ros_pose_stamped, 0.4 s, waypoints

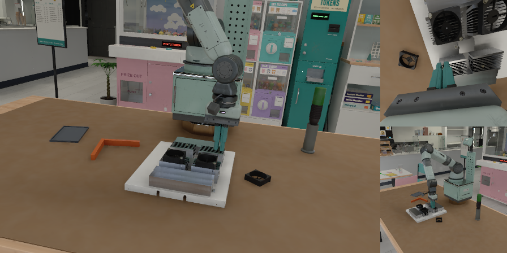R 376 94 87, 0 0 -100, -4 -100 0, 6. Camera 1210 152 428, -93 -17 -33, -20 98 7
pose: {position: {x: 0.3764, y: 0.0938, z: 0.0866}, orientation: {x: 1.000, y: -0.022, z: 0.001, w: 0.001}}
gripper: {position: 0.0061}

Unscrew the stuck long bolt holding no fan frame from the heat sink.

pose: {position: {x: 0.3769, y: 0.0927, z: 0.0865}, orientation: {x: 0.964, y: 0.267, z: 0.000, w: 0.001}}
gripper: {position: 0.0001}
